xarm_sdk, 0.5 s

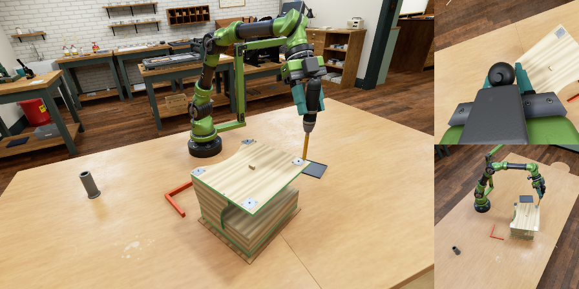R 526 154 1120, 53 -6 -85, -13 -99 -1, 36. Camera 957 -238 1350, -83 26 -50, 35 93 -9
arm.set_servo_cartesian([525.9, 154.0, 1120.3, -179.5, -32.2, -7.9])
arm.set_gripper_position(327)

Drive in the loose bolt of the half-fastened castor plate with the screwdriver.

arm.set_servo_cartesian([526.8, 154.4, 1114.0, -179.1, -32.2, -8.1])
arm.set_gripper_position(236)
